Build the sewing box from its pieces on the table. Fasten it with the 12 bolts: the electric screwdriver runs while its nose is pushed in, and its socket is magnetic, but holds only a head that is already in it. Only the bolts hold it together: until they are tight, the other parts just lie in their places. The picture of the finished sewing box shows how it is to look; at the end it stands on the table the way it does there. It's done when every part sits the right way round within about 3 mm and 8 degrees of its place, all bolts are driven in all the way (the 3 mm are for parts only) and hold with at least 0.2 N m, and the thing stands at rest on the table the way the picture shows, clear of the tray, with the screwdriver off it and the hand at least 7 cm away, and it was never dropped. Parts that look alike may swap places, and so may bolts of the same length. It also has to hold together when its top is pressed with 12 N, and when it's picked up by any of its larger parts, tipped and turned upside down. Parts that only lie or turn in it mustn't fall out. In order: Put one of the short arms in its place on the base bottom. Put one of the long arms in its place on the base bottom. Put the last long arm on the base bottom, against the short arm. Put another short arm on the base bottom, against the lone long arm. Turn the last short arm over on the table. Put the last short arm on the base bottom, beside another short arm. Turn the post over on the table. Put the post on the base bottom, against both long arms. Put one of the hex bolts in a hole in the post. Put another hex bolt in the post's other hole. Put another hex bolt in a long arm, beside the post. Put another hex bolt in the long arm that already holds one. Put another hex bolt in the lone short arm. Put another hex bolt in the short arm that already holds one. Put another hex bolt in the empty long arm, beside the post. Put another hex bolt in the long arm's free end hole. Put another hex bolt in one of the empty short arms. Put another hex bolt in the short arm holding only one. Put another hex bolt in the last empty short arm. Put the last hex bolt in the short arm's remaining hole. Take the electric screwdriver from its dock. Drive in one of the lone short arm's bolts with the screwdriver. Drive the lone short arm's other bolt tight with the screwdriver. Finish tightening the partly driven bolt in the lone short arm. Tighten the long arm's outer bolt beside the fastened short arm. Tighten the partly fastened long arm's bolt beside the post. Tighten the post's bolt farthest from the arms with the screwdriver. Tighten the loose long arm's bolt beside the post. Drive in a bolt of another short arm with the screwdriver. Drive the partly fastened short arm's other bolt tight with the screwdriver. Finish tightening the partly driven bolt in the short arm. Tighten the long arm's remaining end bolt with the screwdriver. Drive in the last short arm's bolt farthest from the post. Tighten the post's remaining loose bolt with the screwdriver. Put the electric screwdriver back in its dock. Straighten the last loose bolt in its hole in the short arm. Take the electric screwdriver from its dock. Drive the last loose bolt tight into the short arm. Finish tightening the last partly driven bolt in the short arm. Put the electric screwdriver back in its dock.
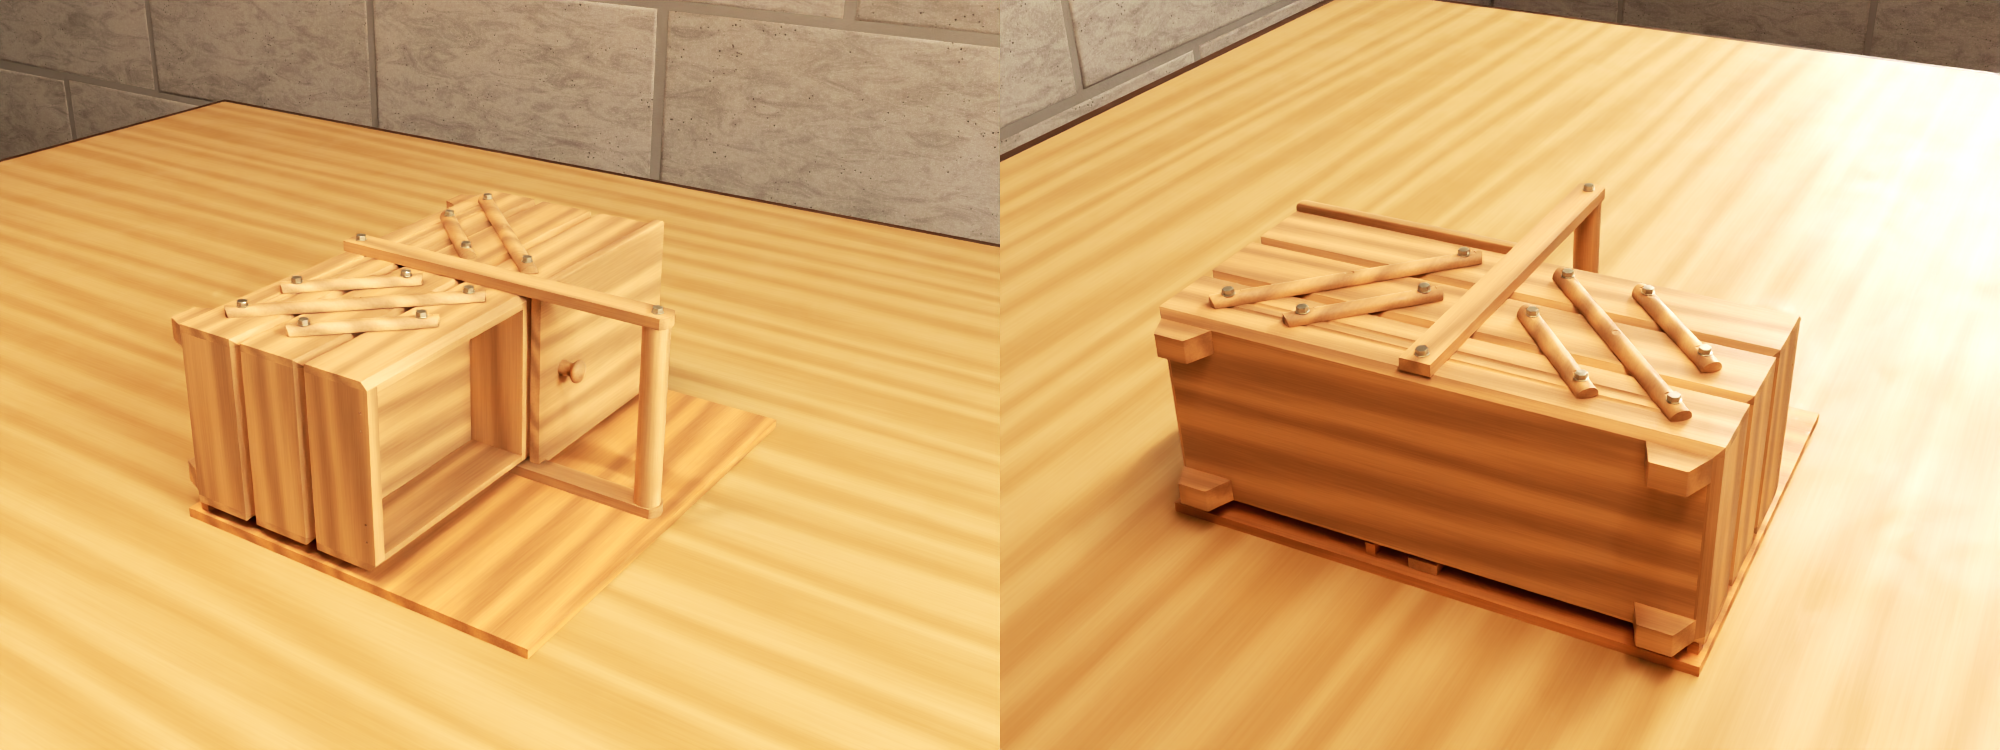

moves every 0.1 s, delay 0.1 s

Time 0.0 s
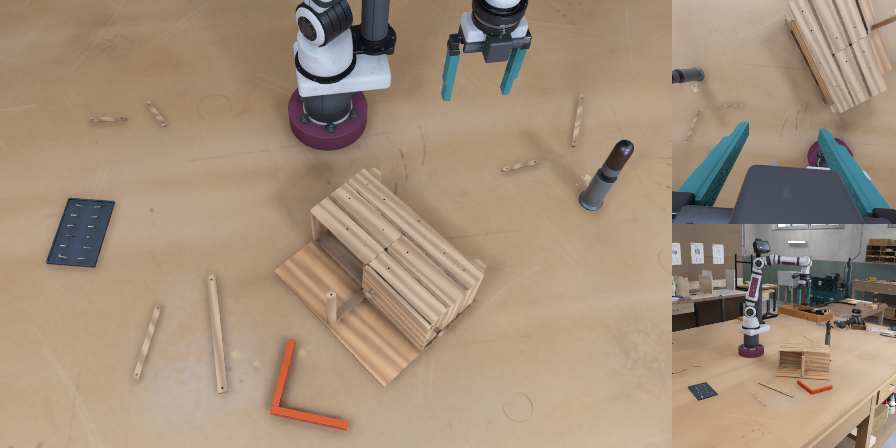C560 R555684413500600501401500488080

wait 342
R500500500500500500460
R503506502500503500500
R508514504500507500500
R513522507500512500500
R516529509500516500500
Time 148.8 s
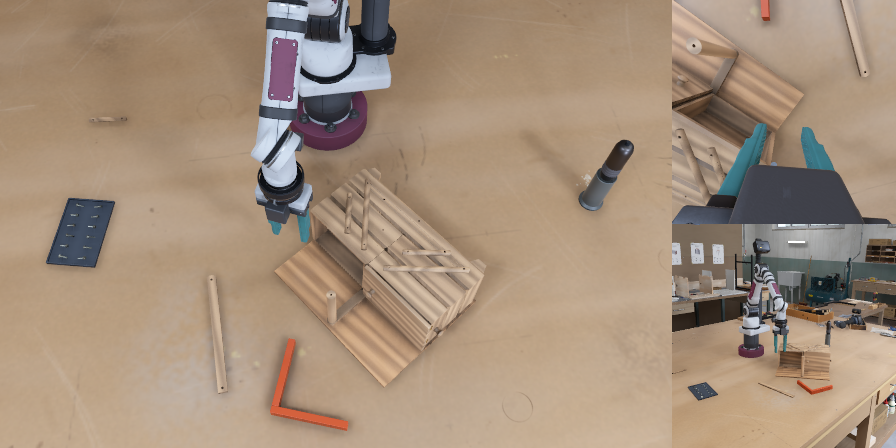C560 R476740382501600500407501536040

R448510506500513501500
R449510509500513502500
R449510512500513502500
R450510515500513502500
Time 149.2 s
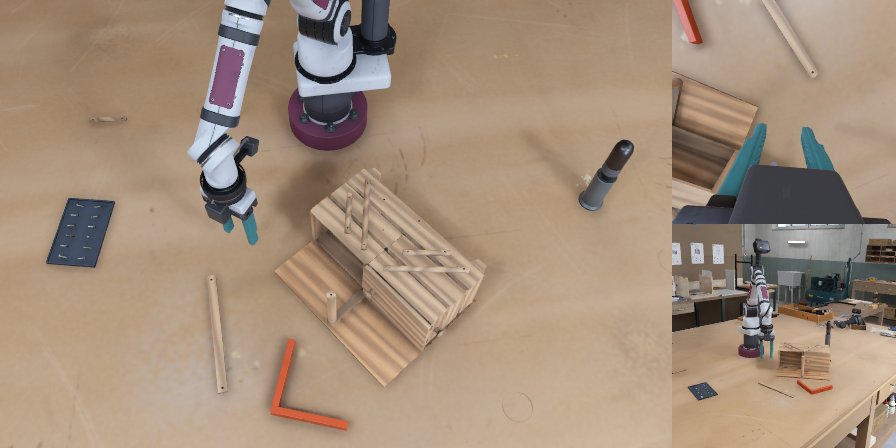C560 R454744385501600500416501554040

R451509517500513502500
R452509520500513501500
R452509522501513501500
R454509524501513501500
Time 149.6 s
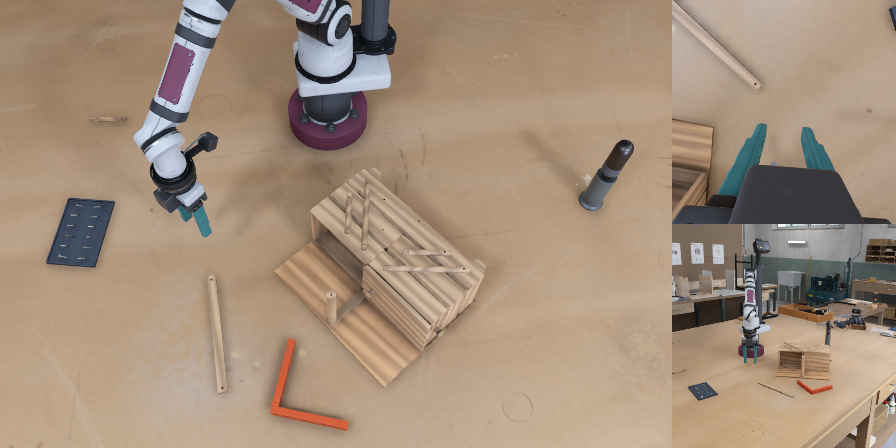C560 R435747392502600500426501567040

R456509527500512502500
R457509529500512502500
R458509532501512501500
R459509534501512501500
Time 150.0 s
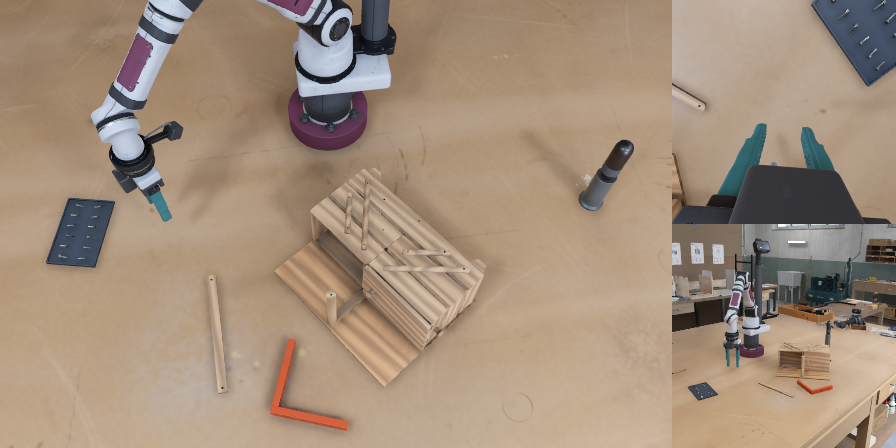C560 R414751405501600500441501581040

R462508536501512501500
R464508538501512501500
R466509540501512502500
R468509541501512502500
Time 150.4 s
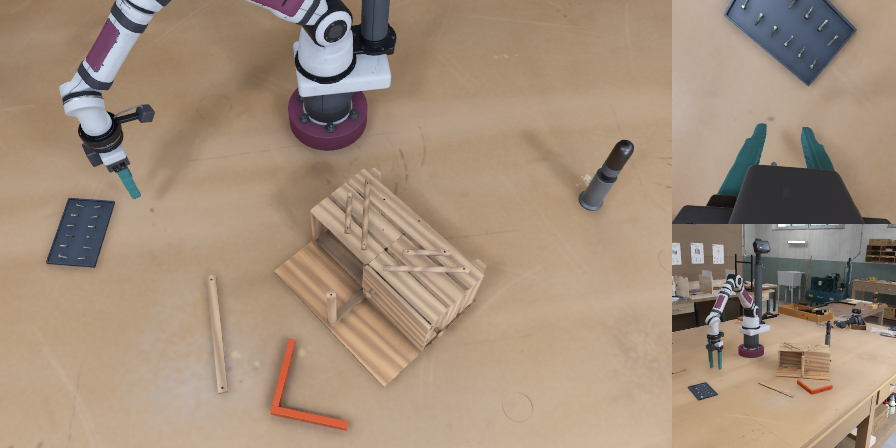C560 R398755422501600500457501590040

R470509543501512501500
R471508545501511501500
R474507546501511501500
R477508547501512501500
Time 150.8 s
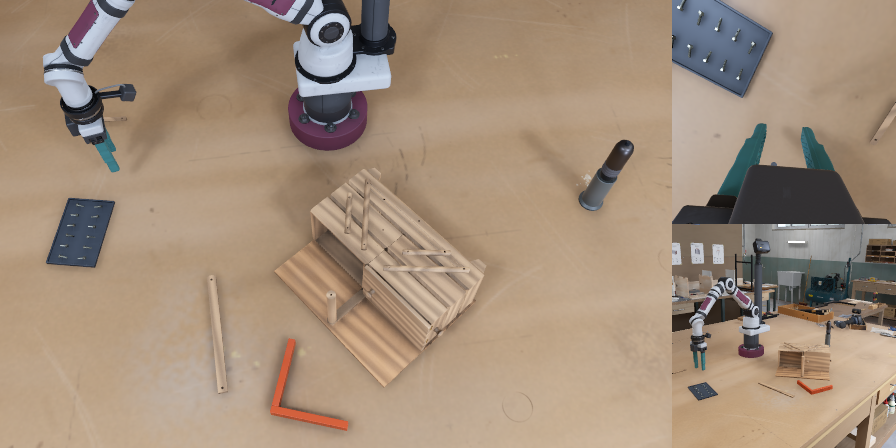C560 R386758441501600500473501596040

R479508547501511501500
R480508548501511501500
R484509546501511501500
R487511543501510500500
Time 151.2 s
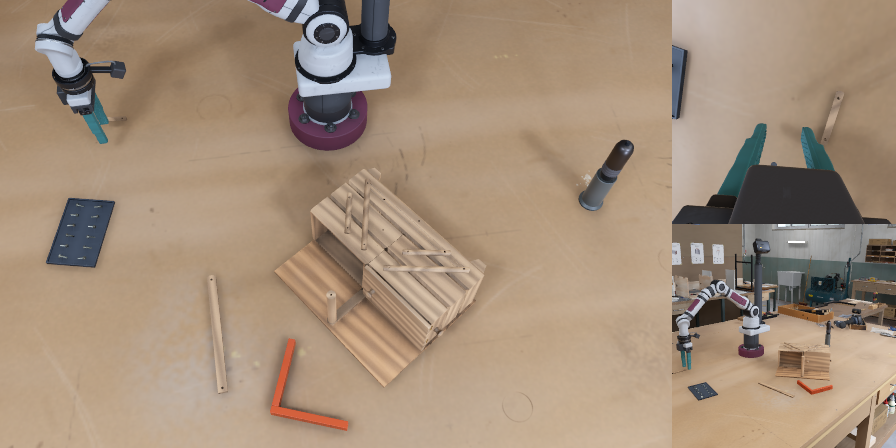C560 R378762461500600500489500599040

R492515530501506500500
R496518515501503501500
R498514506
hold
